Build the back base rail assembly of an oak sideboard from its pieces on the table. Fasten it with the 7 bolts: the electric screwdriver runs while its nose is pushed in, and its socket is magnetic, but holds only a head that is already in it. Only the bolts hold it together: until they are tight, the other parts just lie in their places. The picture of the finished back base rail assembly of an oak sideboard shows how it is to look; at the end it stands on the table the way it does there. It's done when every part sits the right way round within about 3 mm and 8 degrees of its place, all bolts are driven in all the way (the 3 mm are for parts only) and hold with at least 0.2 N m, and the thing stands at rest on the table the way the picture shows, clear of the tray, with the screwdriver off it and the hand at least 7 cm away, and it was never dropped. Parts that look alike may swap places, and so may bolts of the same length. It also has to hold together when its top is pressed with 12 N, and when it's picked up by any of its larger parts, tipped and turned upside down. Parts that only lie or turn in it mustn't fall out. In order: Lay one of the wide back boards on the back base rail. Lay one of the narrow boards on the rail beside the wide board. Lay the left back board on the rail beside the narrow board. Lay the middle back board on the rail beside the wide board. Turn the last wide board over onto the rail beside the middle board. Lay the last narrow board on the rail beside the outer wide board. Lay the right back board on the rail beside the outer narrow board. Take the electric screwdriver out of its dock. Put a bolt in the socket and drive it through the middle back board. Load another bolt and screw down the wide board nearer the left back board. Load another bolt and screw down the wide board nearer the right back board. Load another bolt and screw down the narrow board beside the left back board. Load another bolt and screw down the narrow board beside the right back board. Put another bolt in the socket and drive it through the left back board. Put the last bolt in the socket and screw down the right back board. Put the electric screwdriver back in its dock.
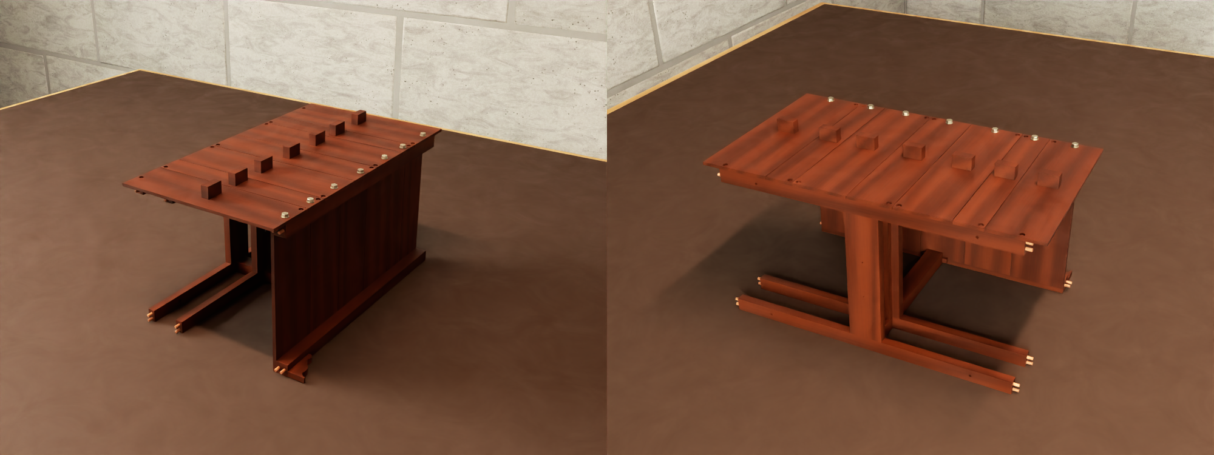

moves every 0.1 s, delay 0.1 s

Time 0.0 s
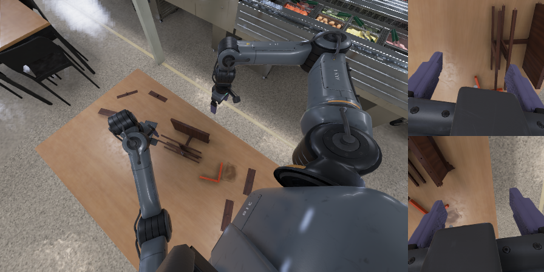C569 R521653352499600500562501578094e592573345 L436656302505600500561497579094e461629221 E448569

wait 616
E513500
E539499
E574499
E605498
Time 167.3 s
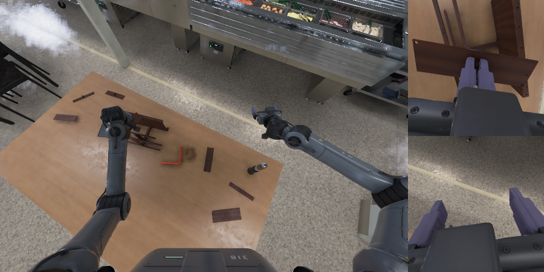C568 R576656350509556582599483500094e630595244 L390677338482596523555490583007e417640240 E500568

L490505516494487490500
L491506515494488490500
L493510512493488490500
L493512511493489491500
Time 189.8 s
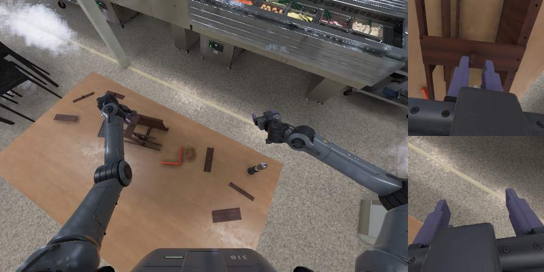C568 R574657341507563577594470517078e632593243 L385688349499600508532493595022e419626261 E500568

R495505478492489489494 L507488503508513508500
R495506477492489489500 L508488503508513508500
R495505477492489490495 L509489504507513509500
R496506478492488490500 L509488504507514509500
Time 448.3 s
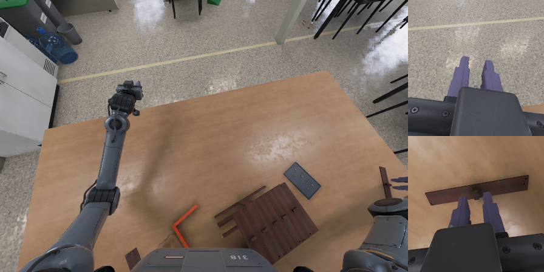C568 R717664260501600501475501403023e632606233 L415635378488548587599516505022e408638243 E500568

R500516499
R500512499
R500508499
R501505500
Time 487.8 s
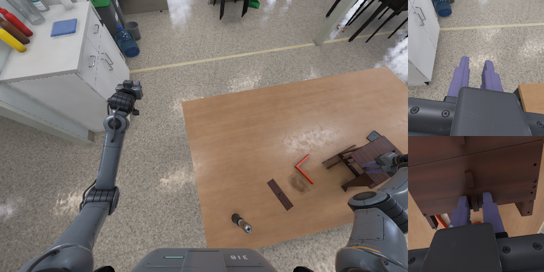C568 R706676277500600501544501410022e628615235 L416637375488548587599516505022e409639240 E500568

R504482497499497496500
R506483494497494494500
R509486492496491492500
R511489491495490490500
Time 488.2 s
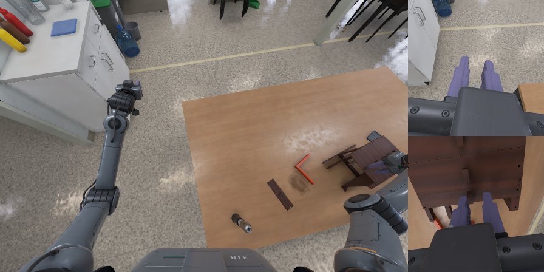C568 R708669275509600498551494414022e626619232 L416637375488548587599516505022e409639240 E500568

R512492490494488489500
R511495491494487489500
R509497492494487490500
R507499494494487490500
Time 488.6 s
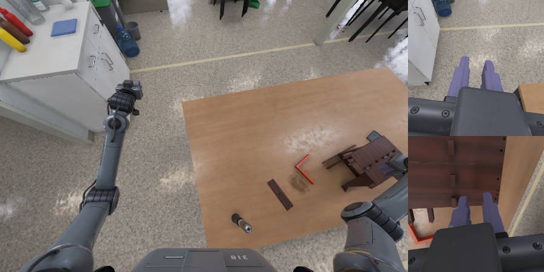C568 R712667271526596492564477427022e626623226 L416637375488548587599516505022e409639240 E500568

R506499496493486491500
R504499497493486491500
R503499499493486491500
R500500500493486492500
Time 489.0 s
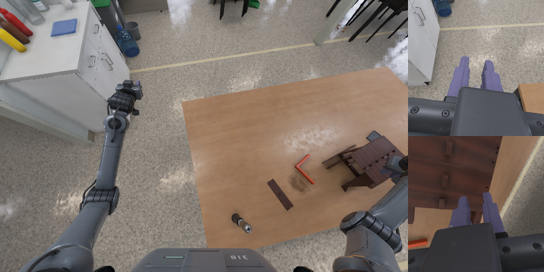C568 R714667269542590490573460445022e625626218 L416637375488548587599516505022e409639240 E500568

R499499502493486493500
R498499502493486493500
R498500502493485493500
R496500503492485494500
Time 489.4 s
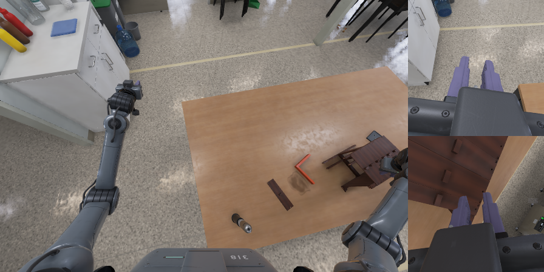C568 R713667269554584491578447467022e625627210 L416637375488548587599516505022e409639240 E500568

R494499505492485495500
R492499507493485495500
R491500506493485495500
R490500506492485495500
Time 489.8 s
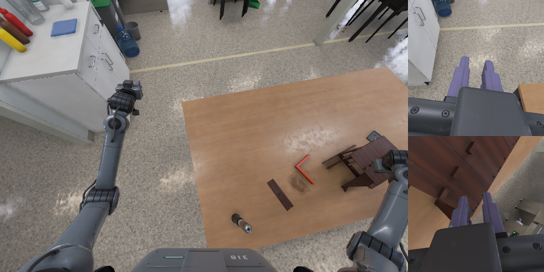C568 R710667271562578494578438492022e625627203 L416637375488548587599516505022e409639240 E500568

R488499505492485496500
R486499505492485497500
R485500505492485497500
R484500505492484497500
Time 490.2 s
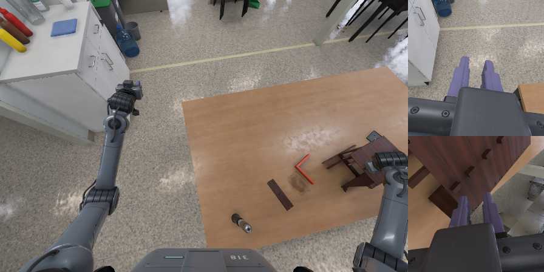C568 R704667272567574500573434518022e626626197 L416637375488548587599516505022e409639240 E500568

R483499505491484497500
R482499505491485498500
R481499505492485498500
R479502504492484499500e503493488
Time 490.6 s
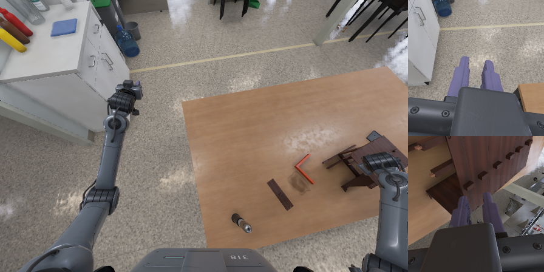C568 R696666274570572507563435543022e627624191 L416637375488548587599516505022e409639240 E500568

R478505503491484499500
R477507503491485499500
R475510503491485500500
R474512503491484500500
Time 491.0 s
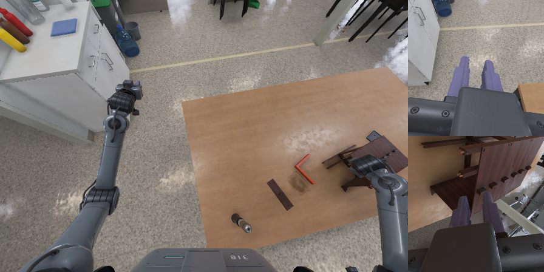C568 R686669275568572513549442565022e629620186 L416637375488548587599516505022e409639240 E500568

R473512501491484500500
R473513499491484501500
R471514497491485502500
R470514495491485502500
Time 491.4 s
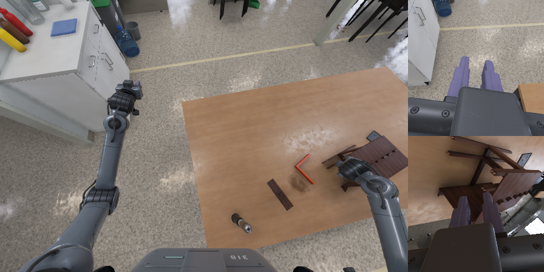C568 R675674274564575519532452582022e630617182 L416637375488548587599516505022e409639240 E500568

R470515493492484502500
R470515492492484502500
R468515491491484502500
R466516490491485503500
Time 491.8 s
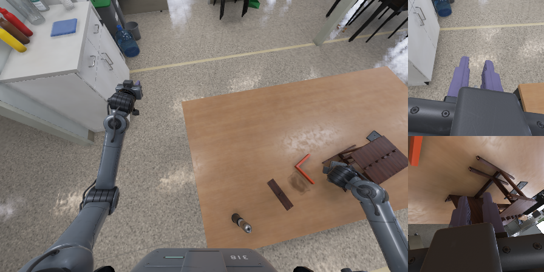C568 R662680271557579524511464593022e631613177 L416637375488548587599516505022e409639240 E500568

R466516488491485504500
R466515486491485504500
R467515485491485504500
R466516483491485504500
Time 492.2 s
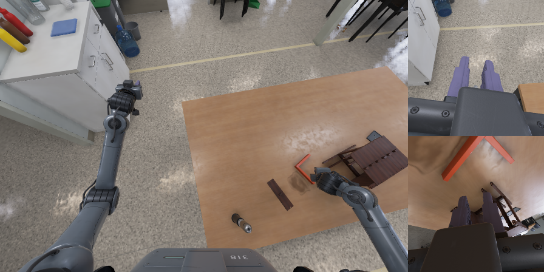C568 R649686266548584524493476597022e631611175 L416637375488548587599516505022e409639240 E500568

R465516481492485505500
R465515479492485505500
R465515478491485505500
R465515478491485506500
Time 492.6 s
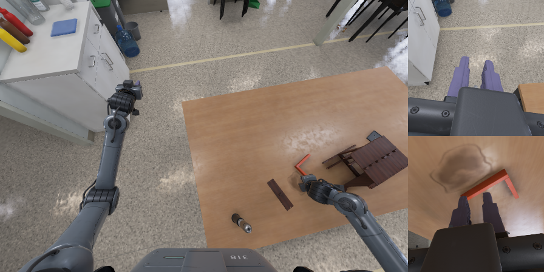C568 R635692257537590523472488595022e632607172 L416637375488548587599516505022e409639240 E500568

R465514477492486507500
R467513476493487506500
R470511477494488505500
R477508483495492504500
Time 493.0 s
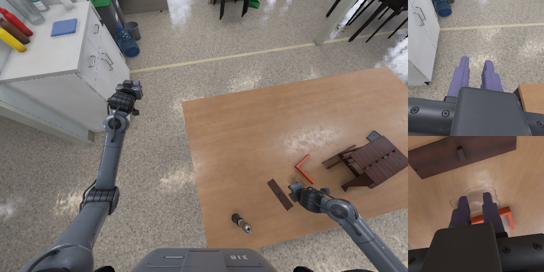C568 R621698248524595518453495588022e633604171 L416637375488548587599516505022e409639240 E500568

R485505490497495503500
R493503495
hold
R500500500
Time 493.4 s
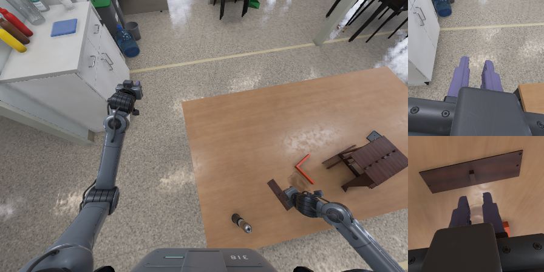C568 R615700244520597516448497585022e633603170 L416637375488548587599516505022e409639240 E500568

hold
hold
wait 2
R500497500 L500497500
R500491500e499492500 L500490500e500490500
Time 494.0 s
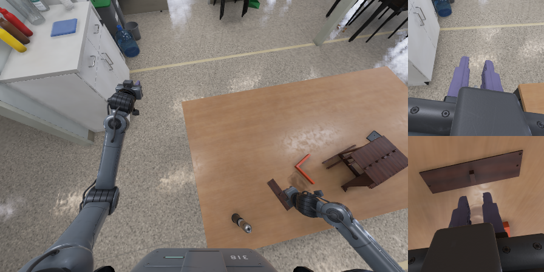C568 R615700244520597516448497585022e633603170 L416637375488548587599516505022e409639240 E500568

R500483500e499483500 L500482500e500481500
R500476500e499476501 L500476500e500474499
R500473500e500473501 L500474500e500472499
R500471500e500470501 L500471500e501469499
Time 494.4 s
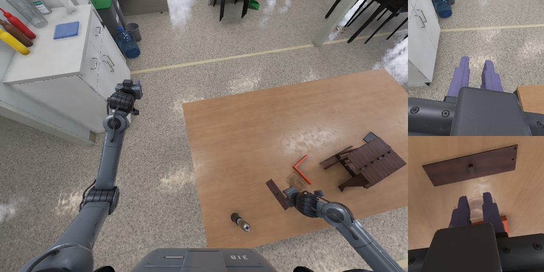C568 R614695243520597516449497586022e631597168 L416632376489548587599516504022e407634242 E500568

R500472500e498470501 L500472500e502468498
R500475500499500500500e497473500 L500475500e502469497
R500481500e496478501 L500481500e503473497
R500489500e496485500 L500488500e503480497
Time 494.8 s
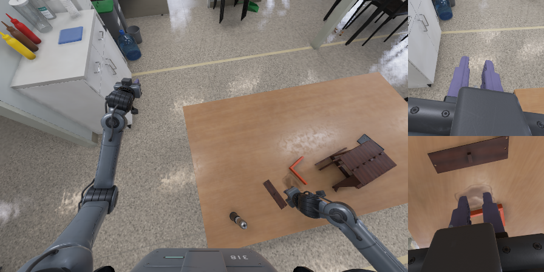C568 R613690248520597516448497585022e631594174 L414627379488548587599516505022e406630245 E500568

R500496500 L500496500
hold
hold
hold
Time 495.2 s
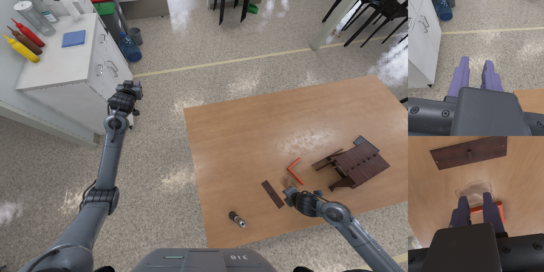C568 R615699245520597515448497586022e632603171 L416636377488549587599516505022e409638242 E500568

hold
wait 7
R500501500
R501505499499500501500
R501511499498500502500
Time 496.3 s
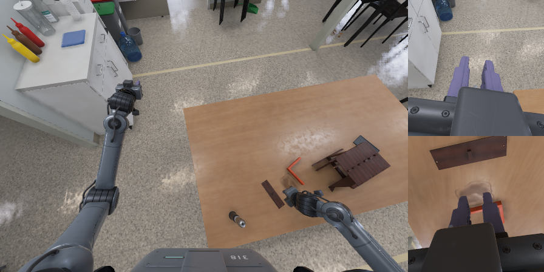C567 R615698249520597515448497586022e632602175 L416634381488548587599516505022e409637246 E500568

R501519500496500504500
R500526500495501505500
R499531500494501507500
R498533500493500508500
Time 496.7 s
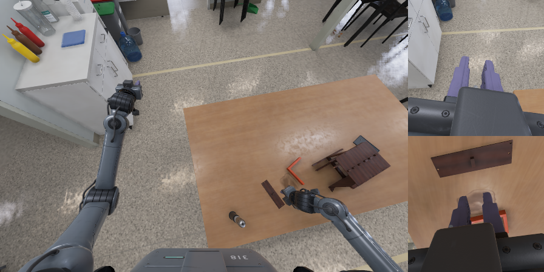C567 R616707249514599509449499586022e631608180 L416634381488548587599516505022e409637246 E500568

R497531500494499508500
R496527499495499508500
R496519498496500506500
R498511499498500503500
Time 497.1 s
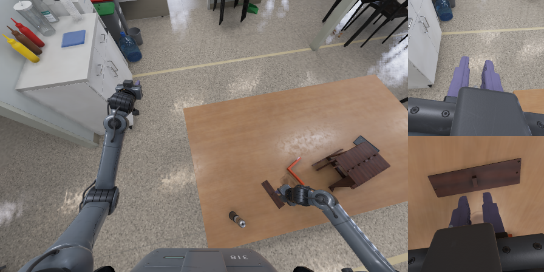C567 R615720249502600500448501586022e628616186 L416634381488548587599516505022e409637246 E500568

R499505499
hold
hold
hold
